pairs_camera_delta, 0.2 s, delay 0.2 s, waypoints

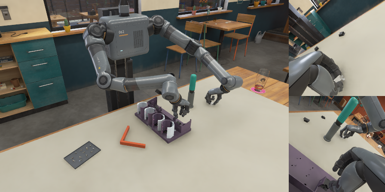R 195 105 1092, 1 86 51, 80 -32 52, 23, tips 17 27 123, 25 66 125, 6 66 125, -13 40 67. L 460 43 1314, 2 85 52, 78 31 -54, 13, tips 17 -35 122, 25 -66 124, 6 -64 124, -14 -43 56. Base. Camera 731, -1 -86 -51

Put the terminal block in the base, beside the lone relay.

R: position x=+1 y=+1 z=+0 rotation rx=+0.0 ry=+0.0 rz=+0.1 grip=+1 thumb thumb_x=+0 thumb_y=+0 thumb_z=+0 index index_x=+0 index_y=+0 index_z=+0 middle middle_x=+0 middle_y=+0 middle_z=+0 ring ring_x=+0 ring_y=+1 ring_z=+0 | L: position x=+1 y=+2 z=-1 rotation rx=-0.4 ry=+0.6 rz=+0.1 grip=-13 thumb thumb_x=+0 thumb_y=-2 thumb_z=+0 index index_x=+0 index_y=+4 index_z=-1 middle middle_x=+0 middle_y=-1 middle_z=+0 ring ring_x=+0 ring_y=+0 ring_z=+0 | base forward=+0 left=+0 turn_left=+0.0
